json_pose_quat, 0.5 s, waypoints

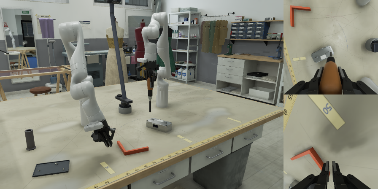R 486 -399 64, 0 37 -93, -66 -70 -28, 8. L 323 -7 287, 0 1 -100, -99 14 0, 36. Camera 1424 -866 599, -78 56 -27, 58 81 0
{"right": {"position": [0.486, -0.399, 0.064], "rotation": [0.176, -0.918, 0.348, 0.067], "gripper": 0.008}, "left": {"position": [0.323, -0.007, 0.287], "rotation": [0.003, -0.657, 0.754, 0.001], "gripper": 0.036}}

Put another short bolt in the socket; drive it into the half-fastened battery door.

{"right": {"position": [0.478, -0.495, 0.062], "rotation": [0.098, -0.764, 0.635, 0.062], "gripper": 0.009}, "left": {"position": [0.323, -0.007, 0.288], "rotation": [0.002, -0.657, 0.754, -0.005], "gripper": 0.020}}
